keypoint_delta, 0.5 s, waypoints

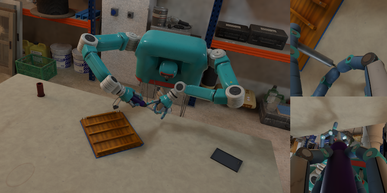R 43 728 1106, 70 62 35, -8 -42 90, 29, tips 0 -21 123, 21 0 123, 0 22 122, -21 0 122. L 150 828 1160, -64 76 -13, -20 0 98, 1, tips 0 7 111, 76 0 122, 0 -7 111, -75 0 122. Base. Camera 915, 6 53 85, 99 -12 0

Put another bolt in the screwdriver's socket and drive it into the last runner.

R501499500498493514501505487t501523487i466500478m506468479r531500481 L500499500498501511503502488t500507500i516500490m500495500r484500490 B500500500
